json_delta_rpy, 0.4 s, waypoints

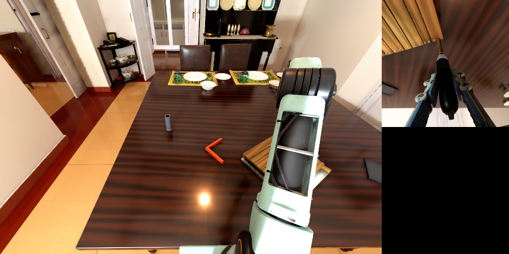R 665 -406 235, 25 -42 -87, 85 52 -1, 29. Base. Camera 5 134 688, 75 0 -66, -1 -100 0

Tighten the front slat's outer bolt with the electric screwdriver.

{"arm": {"position": {"x": 5.9, "y": -5.5, "z": -13.7}, "rotation": {"roll": 0.0, "pitch": -0.4, "yaw": 0.5}, "grip": 0.00}}
